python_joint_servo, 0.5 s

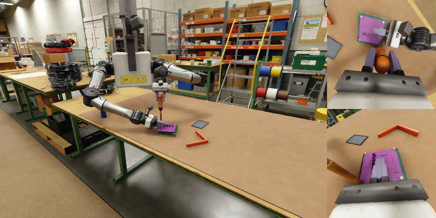R joints 70 10 -106 81 -70 -10 -37, 540 174 51, 32 92 -24, 95 -33 0, 0. L joints 73 46 -68 123 70 -94 -125, 480 171 201, 31 -9 -95, -30 -96 0, 31. Torso joints 259. Base. Camera 1561 51 537, -93 12 -35, 14 99 -2
right.servo_j([1.215, 0.177, -1.846, 1.413, -1.220, -0.167, -0.642])
right.gripper.move(0.000)
left.servo_j([1.271, 0.800, -1.182, 2.151, 1.215, -1.647, -2.186])
left.gripper.move(0.031)
torso.move(0.259)
base.move(0.000, 0.000, 0.000)

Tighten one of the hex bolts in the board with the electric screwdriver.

right.servo_j([1.216, 0.175, -1.854, 1.412, -1.213, -0.168, -0.644])
left.servo_j([1.322, 0.794, -1.148, 2.148, 1.281, -1.690, -2.184])
left.gripper.move(0.000)
